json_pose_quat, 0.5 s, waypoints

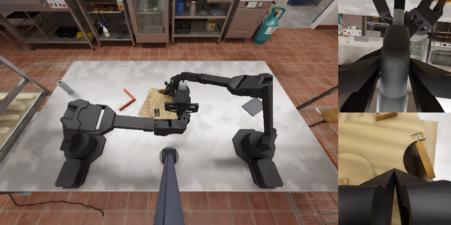R 401 29 809, 4 58 -82, 100 -7 0, 0. L 274 -63 960, 97 -9 -21, 8 100 -4, 29. Head 0 60. Camera -93 0 1412, 50 0 -87, 0 -100 0
{"right": {"position": [0.401, 0.029, 0.809], "rotation": [0.208, -0.697, -0.650, -0.220], "gripper": 0.000}, "left": {"position": [0.274, -0.063, 0.960], "rotation": [0.627, 0.021, 0.777, -0.040], "gripper": 0.029}, "head": [0.001, 1.046]}

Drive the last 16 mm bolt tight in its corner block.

{"left": {"position": [0.275, -0.063, 0.958], "rotation": [0.627, 0.021, 0.778, -0.039], "gripper": 0.019}}
